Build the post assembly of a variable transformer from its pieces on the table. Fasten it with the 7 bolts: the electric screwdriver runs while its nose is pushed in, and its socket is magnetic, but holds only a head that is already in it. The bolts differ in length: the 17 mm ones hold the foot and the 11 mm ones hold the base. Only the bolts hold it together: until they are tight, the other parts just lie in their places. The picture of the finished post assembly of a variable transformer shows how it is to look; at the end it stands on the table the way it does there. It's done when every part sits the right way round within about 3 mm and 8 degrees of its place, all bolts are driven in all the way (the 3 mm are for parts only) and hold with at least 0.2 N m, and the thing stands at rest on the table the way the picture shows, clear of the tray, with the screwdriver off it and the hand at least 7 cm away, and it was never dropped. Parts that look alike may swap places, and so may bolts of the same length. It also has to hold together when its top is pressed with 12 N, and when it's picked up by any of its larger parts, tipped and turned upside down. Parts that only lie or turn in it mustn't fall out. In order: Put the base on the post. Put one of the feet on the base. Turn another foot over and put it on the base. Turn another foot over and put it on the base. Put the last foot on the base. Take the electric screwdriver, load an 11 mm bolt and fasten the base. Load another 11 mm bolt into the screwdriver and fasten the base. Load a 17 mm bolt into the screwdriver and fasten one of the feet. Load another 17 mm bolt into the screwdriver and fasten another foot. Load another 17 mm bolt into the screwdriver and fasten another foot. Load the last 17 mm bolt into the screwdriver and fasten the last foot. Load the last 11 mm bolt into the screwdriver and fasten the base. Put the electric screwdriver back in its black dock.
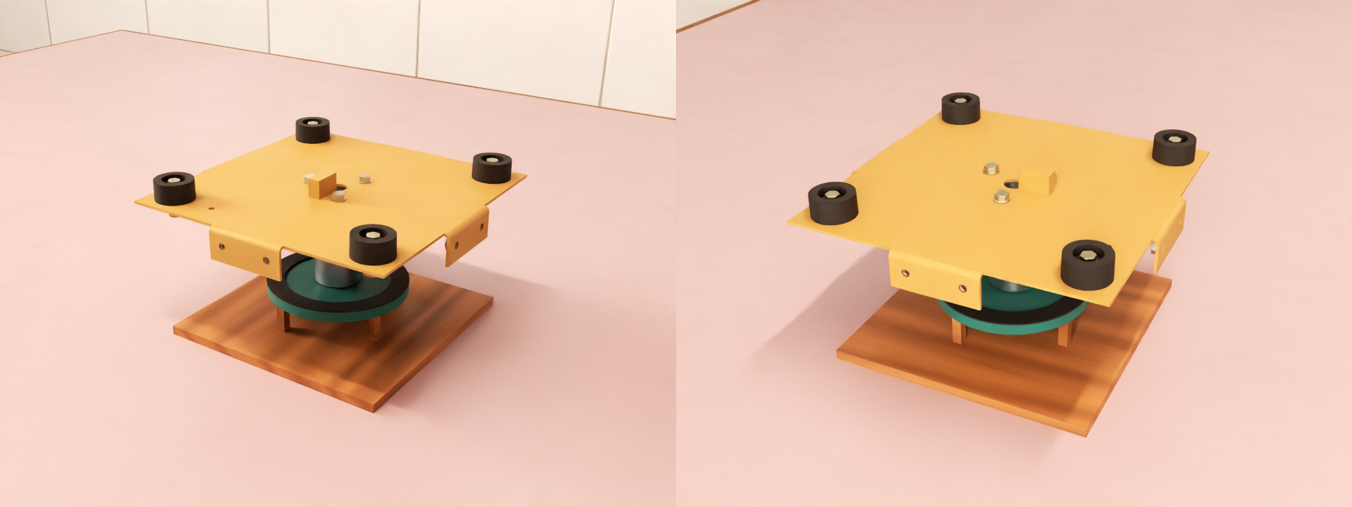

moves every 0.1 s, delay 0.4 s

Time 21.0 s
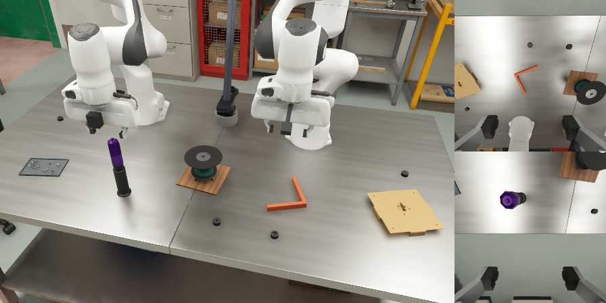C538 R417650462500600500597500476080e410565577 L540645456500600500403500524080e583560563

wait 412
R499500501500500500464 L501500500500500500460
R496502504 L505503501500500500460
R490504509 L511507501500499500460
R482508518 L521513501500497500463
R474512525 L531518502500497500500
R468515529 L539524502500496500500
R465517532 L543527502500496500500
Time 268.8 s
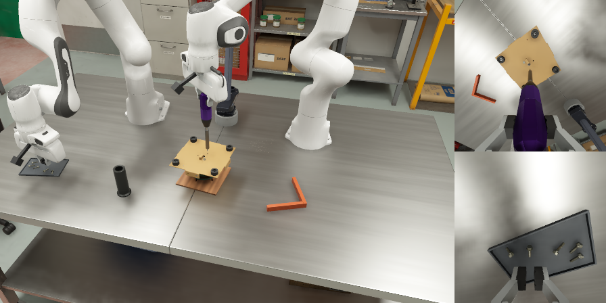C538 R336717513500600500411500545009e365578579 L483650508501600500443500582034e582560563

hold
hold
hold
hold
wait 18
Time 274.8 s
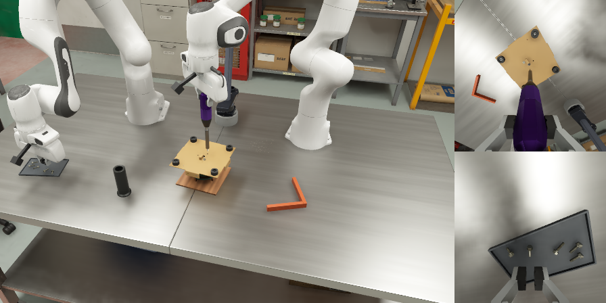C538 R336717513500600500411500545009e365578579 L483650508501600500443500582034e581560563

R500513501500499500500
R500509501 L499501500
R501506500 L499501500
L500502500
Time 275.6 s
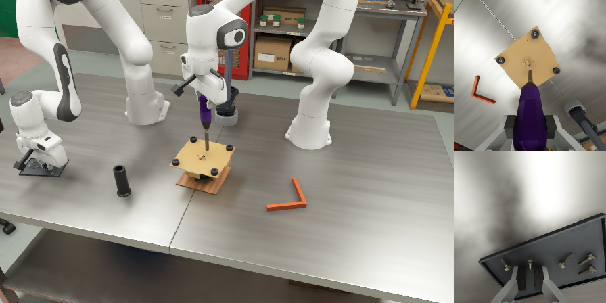C538 R336723513500600500410500544009e362581576 L482652507501600500443500582034e581560563

L500500500
R500500500 L500500500
L500500500
L500501500
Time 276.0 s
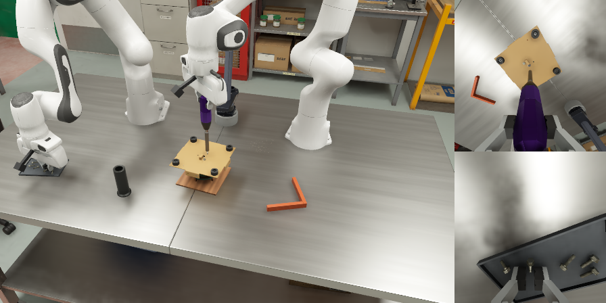C538 R336723513500600500410500545009e362582575 L482653507501600500443500582034e580560562

L500502500
hold
L500500500
hold
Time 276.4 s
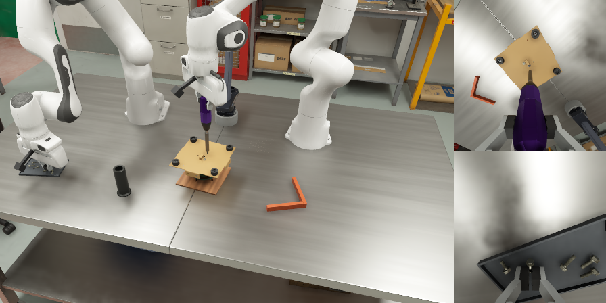C538 R336723513500600500410500545003e361582575 L482653507501600500443500582034e580560562

hold
hold
hold
hold
hold
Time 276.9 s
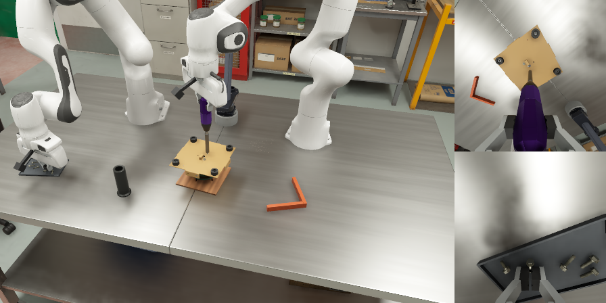C538 R336723513500600500410500545003e361582575 L482654507501600500443500582034e580560562

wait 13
R500499500
R500494500 L500501500
R501486500500501500500 L500502500
R504478501500505500500 L500503500
R508475500500511500500 L500503500
R511481500500520500500 L501504500
R515489500500528500500 L501504500
R520493500500531500500
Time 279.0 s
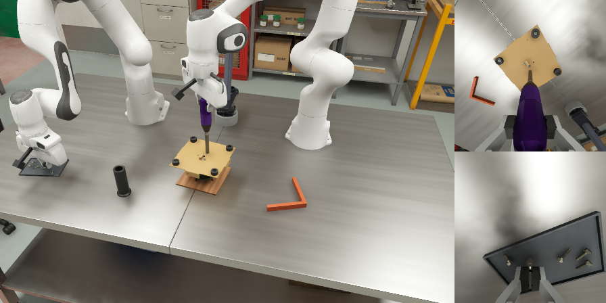C538 R336719513500600500411500546003e363580577 L482655507501600500443500582034e580560562

R522493499500531500500
R523494500501530500500 L501504500
R522494501501530500500
R521495500500531500500
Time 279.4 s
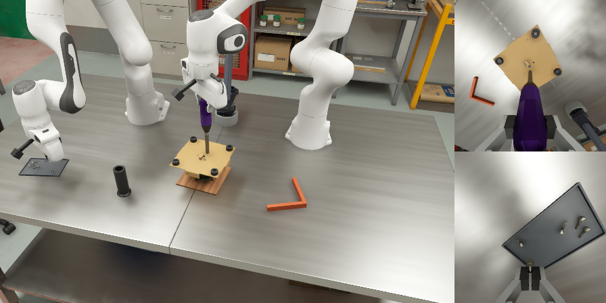C538 R342712513500600499432500573003e371574579 L482655507501600500443500582034e579560562

R520496500500531500500
R520496500500531500500 L501504501
R520496500500531500500 L500504501
R521495499500531500500 L500504500
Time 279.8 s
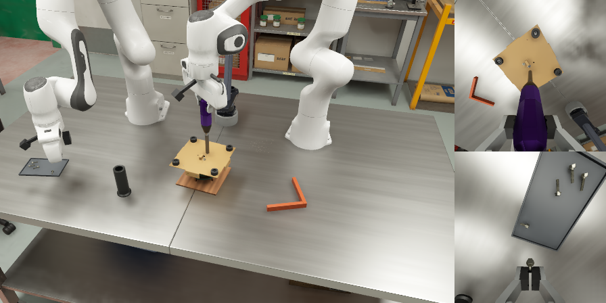C538 R352709513499600500473500596003e380570578 L482655507501600501443500582034e579560562

R521495499500531499500 L500505500
R521495499500531500500
R521496500500531500500
R521496499500531500500
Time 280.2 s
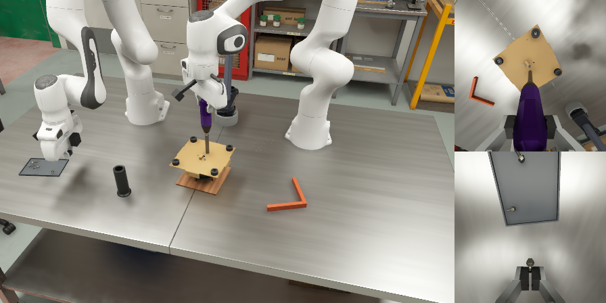C538 R360708513500600500522500598003e386568578 L482656507501600500443500582034e579560562

R521496500500531499500 L501504500
R521495500500531500500
R521495501500531500500 L501504500
R521496501500531500500 L500505500
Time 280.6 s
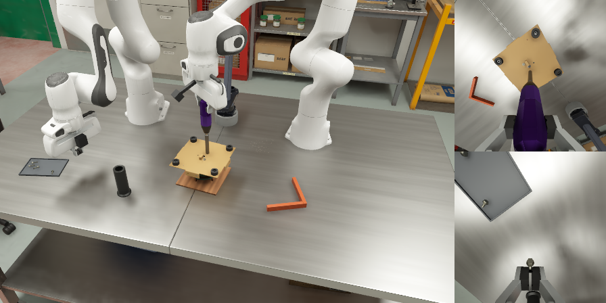C538 R369705513500600500565500576003e393566579 L482656507501600500443500582034e579560561

R521496500500531499500
R521495500500531499500
R520495499500530497500
R518496499499527492500
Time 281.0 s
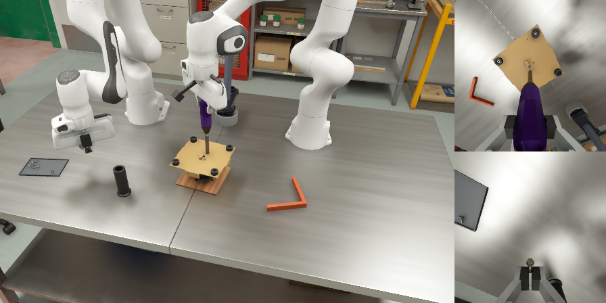C538 R379703513500600500593501537003e398564581 L482656507501600501443500582034e579560561

R518496500497524486500
R518496500496524483500
R518495499497525481500
R518495499499525480500
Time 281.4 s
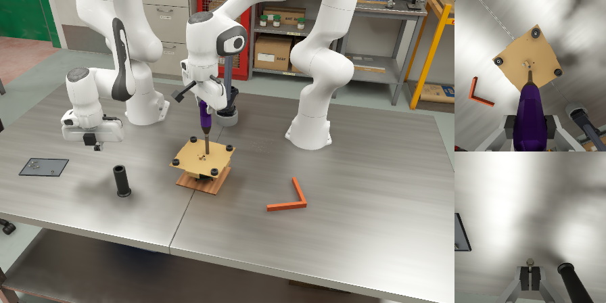C538 R388701513505600498599495486003e404563584 L482657507501600500443500582034e579560561

R518496499501525479500
R518496498503524478500 L501501501500499500500
R518495499504522477500 L501499501500497500500
R517495500505521477500 L500498500500497500500
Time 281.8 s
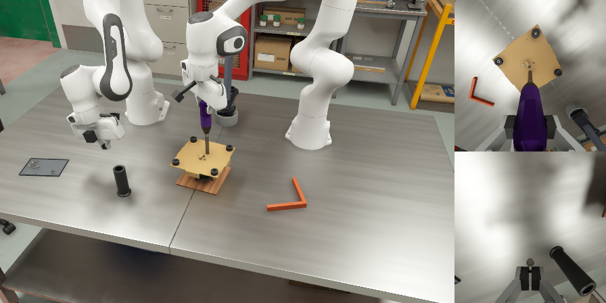C538 R395700513527596488585471457003e406562586 L482657507501600500443500582034e579560561

R516495500506521476500 L500497500500498500500
R517495499508520475500 L500495500500498500500
R519495499509519475500 L501492500500498500500
R520495500511517474500 L501488500
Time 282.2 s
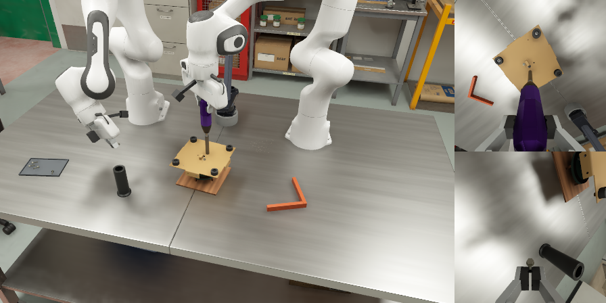C538 R403698513550584478552451430003e406562586 L482656507501600500441500581034e579560562

R521494500511515474500 L500486500
R520494500512514473500 L499484500
R520495499513512473500 L500484500
R518496499514510472500 L500487499
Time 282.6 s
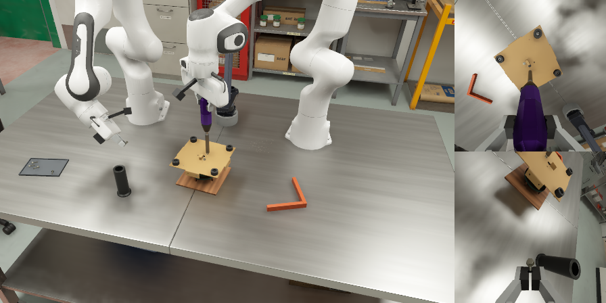C538 R413695512572562468505451413003e402563584 L483653507501600500439500579034e580560563

R517496499514509472500 L500491499
R515497499514507474500 L500495499
R515498498512505478500
R515500497507502486500
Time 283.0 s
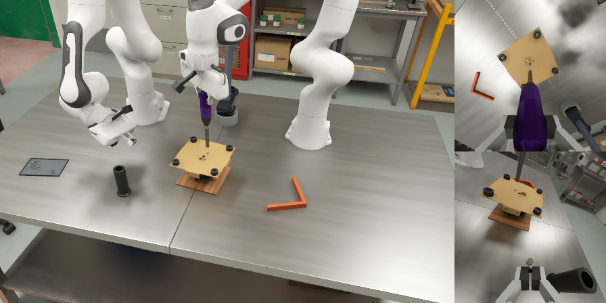C538 R421693511584541464475469408003e398564580 L483648507501600500439500579034e582560564

R514501496
R509501497e498501499
hold
hold
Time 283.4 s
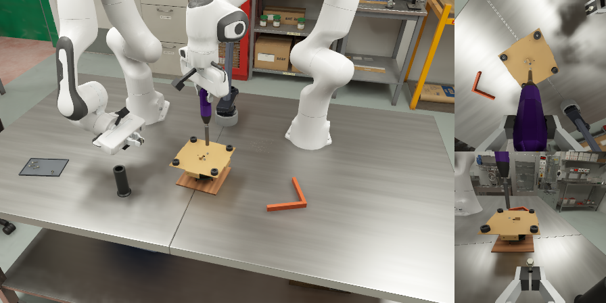C538 R428692510590517460460500408003e390570570 L482646507501600500439500579034e582560564

R500500501500501500500
hold
hold
L500498500
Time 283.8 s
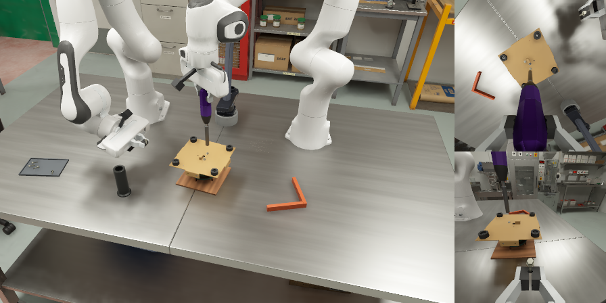C538 R431692509591516461460500408003e389571569 L482646507501600500439500579034e582560564

hold
hold
hold
hold
hold
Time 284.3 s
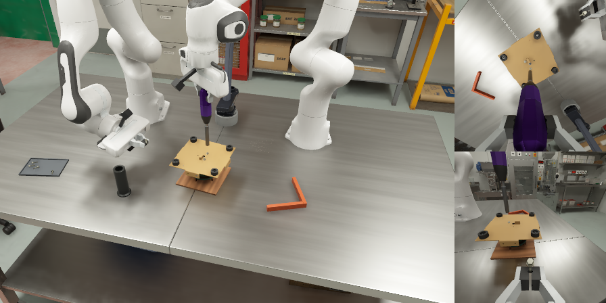C538 R431692510590516460459500409003e389571569 L483646507501600500439500579034e582560564

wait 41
L499499500
L494497501
L486495502500501500500
L475491502500502500500
L465489502500503500500
L456487502500504500500
L452487502500504501500
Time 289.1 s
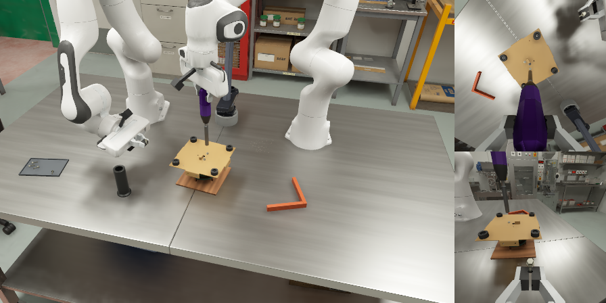C538 R431692510590516460459500409003e389571569 L482646507501600500439500579034e582560564

L451487503500504501500
L451488503500504501500
L451488503500504500500
L453490504500504500500
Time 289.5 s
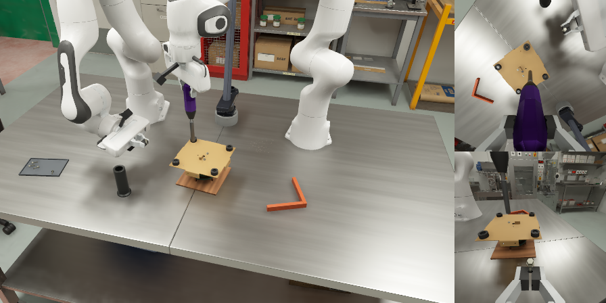C538 R431692510590516460459500409003e389571569 L467642508501600500442500581034e572561558

L457495503500504501500
L465502501500503501500
L479508500e482510497
L492510501
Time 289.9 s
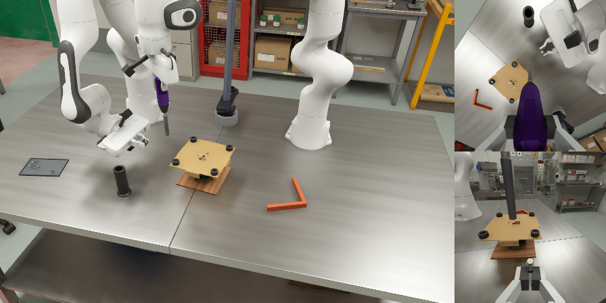C538 R431692510590516460459500409003e389571569 L443636509501600500447501585034e553567548

L498505500
hold
hold
hold
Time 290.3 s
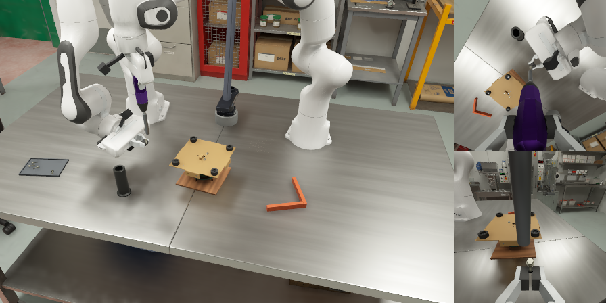C538 R431692510590516460459500409003e389571569 L431637510501600501450500587034e545571545

hold
hold
hold
hold
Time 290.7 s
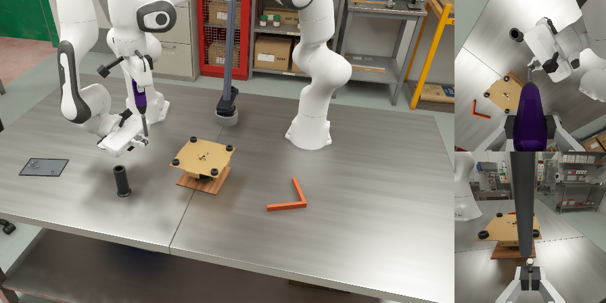C538 R431692510590516460459500409003e389571569 L431639510501600500450500587034e545571545

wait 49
L500500499
L499502497
L499503497
L499502499
R500499500 L499501501
L499501501
L500501500
L500501499
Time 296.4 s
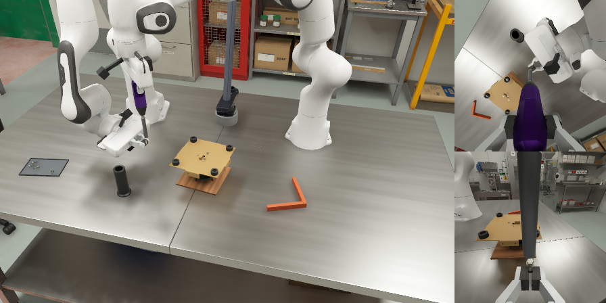C538 R431692510590516460459500409003e389571569 L430640509501600500450500587034e544572545

L500501499
L500501500
L500501500
L500501500
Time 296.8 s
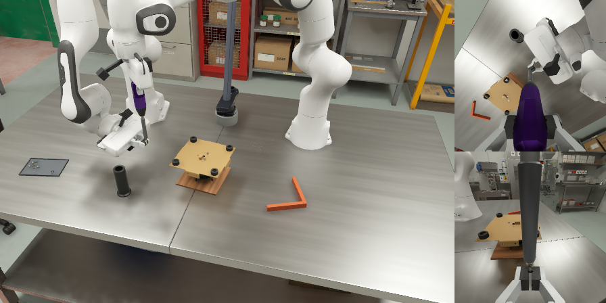C538 R431692510590516460459500409003e390570569 L430641509501600500450500587034e544572545

L500501500
hold
L500500500
L499500499
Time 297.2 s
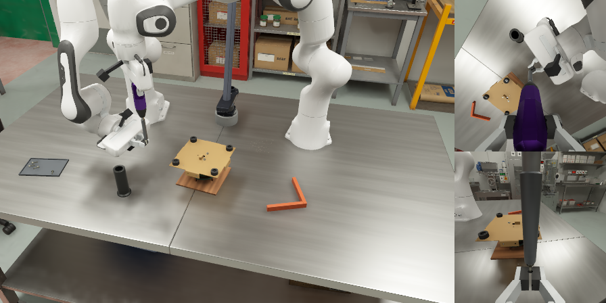C538 R431692510590516460459500409003e390571569 L430642509501600500450500587034e544572545

L500500499
hold
L501498501
hold
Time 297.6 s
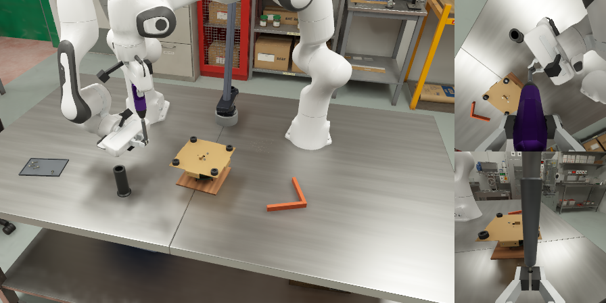C538 R431692510590516460459500409003e390571569 L430642509501600500450500587034e544572545

hold
L499499501
hold
L498499501
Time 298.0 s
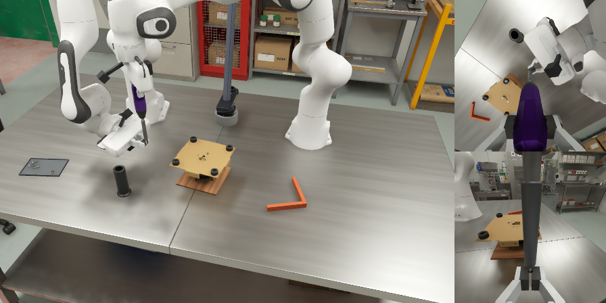C538 R431692510590516460459500409003e390571569 L430643509500600501450500587034e544572545

L499499500
L499499499
L500499499
L501500500
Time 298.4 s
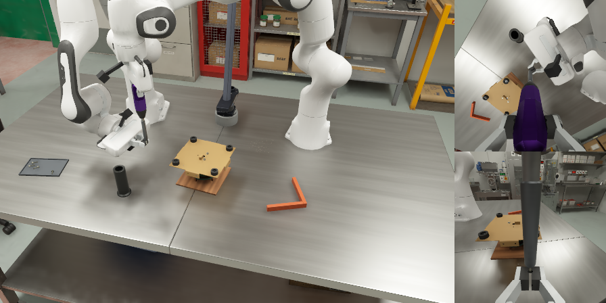C538 R431692510590516460459500409003e390571569 L430643509501600500450500587034e543572545

hold
hold
L500500500
hold
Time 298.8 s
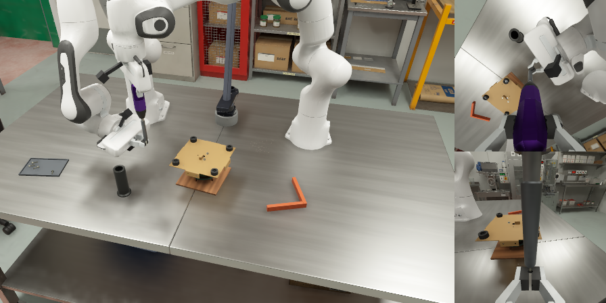C538 R431692510590516460459500409003e389571569 L430643509501600500450500587034e543572545

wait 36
R500500500500501500515
R500500500500501500506
R500500500500500500500
hold
hold
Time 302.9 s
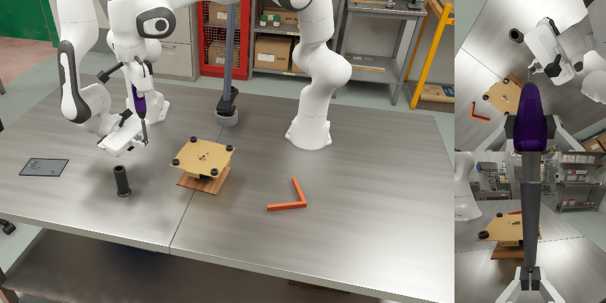C538 R431692510590516460459500409003e389571569 L430643509501600500450500587034e543572545

hold
R499500500 L500497500
R494499502 L500493500
R488498505 L503488498
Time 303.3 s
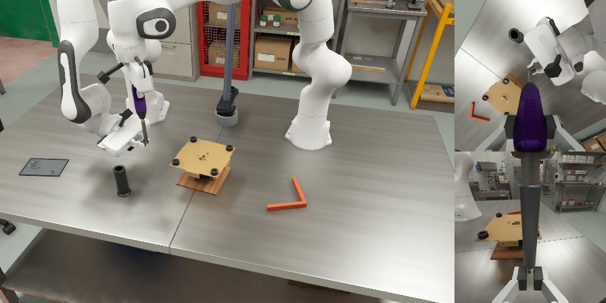C538 R431692510590516459459500409008e390571569 L430643509501600500450500587034e543572545

R479497508498499503500 L515490491
R473498509496498508505 L530495482
R473500507492495516500 L540500476
R477503506488492522500 L544503474
R477504504486490525497 L541509476
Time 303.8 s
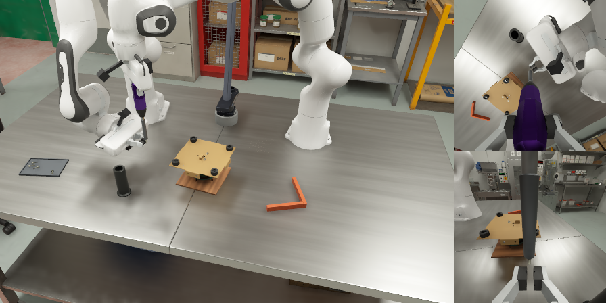C538 R428692511590516459459500409008e389570570 L430641509501600500450500587034e544572545

R475505504486488525500 L535513480
R475505503487486525500 L521514488
R476506502488485525500 L509511494
R478506502489484525500 L502506498
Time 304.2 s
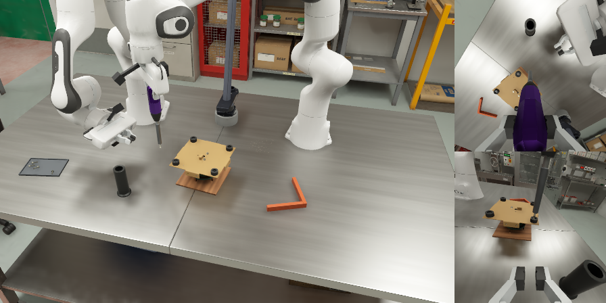C538 R417692514588530463467481407013e392566577 L446641500500600500451500587034e555566547

R479505502490482524500
R478504502491480523500 L500499500
R477504501492479522500
R478505502493478521500
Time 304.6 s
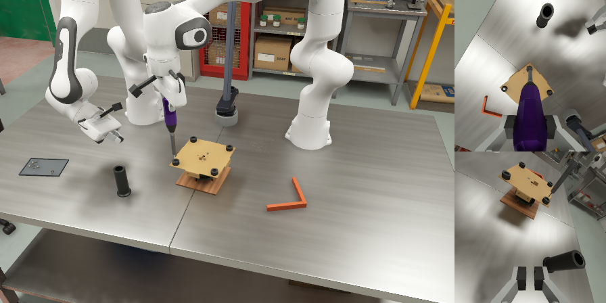C538 R406694515579554471497455410009e397564583 L456647494501600501450500587034e559565548

R479505502494477520500
R479505502495476519500
R478505502497475519500
R478505502498474518500
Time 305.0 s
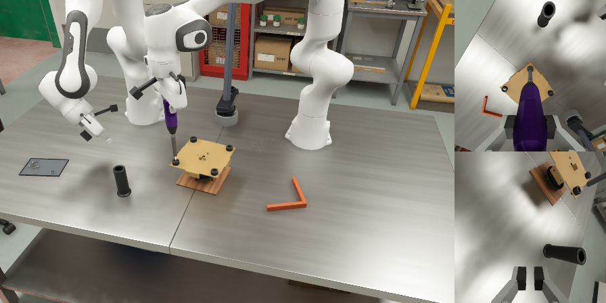C538 R397696517564575482538449423009e401562586 L456648494501600500450500587034e559565548

R478505502499474516500
R478505503501473515500
R477504503502472514500
R477504502500471509500
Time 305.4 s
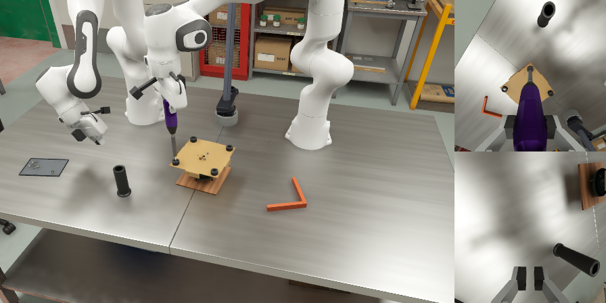C538 R387698518544589496575460447009e401562586 L456648494501600500450500587034e559565548

R476505501498471503500
R475505501496470499500
R475505502495469497500
R474504502495469497500
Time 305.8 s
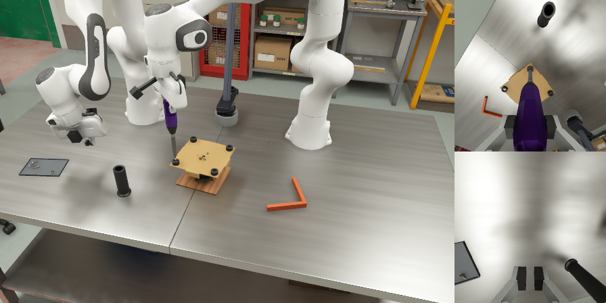C538 R376700519520597511598481488009e399563584 L456647494501600500450500587034e559565548

R474505502495470496500
R474504502495470496500
R474504502494469496500
R474503502494469496500
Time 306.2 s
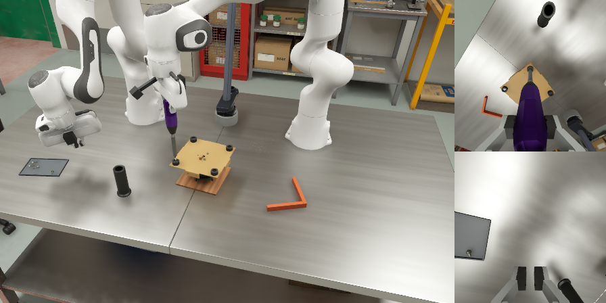C538 R367702520517598513594480529009e395564582 L456648494501600500450500587034e559565548

R475504503495469496500
R475505502495469496500
R475506502495470496500
R475505502495470497500
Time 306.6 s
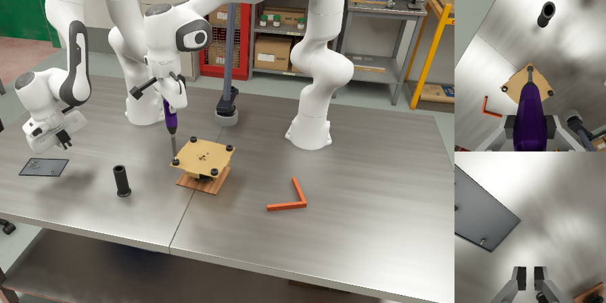C538 R355704520516598513568479570009e389566580 L456648494501600500450500587034e559565548

R474505503495469497500
R473505503495469496500e480508502
R471505503495470496500
R472507502494471496500
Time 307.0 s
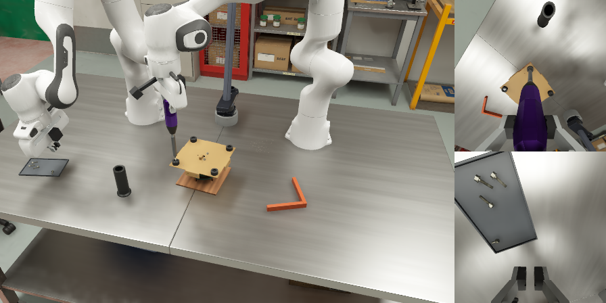C538 R344706521517598513526482595009e383569578 L456648494501600500450500587034e559565548

R475509502495471496500
R480511502495472496500
R485511502496475497500
R490512502497486498500
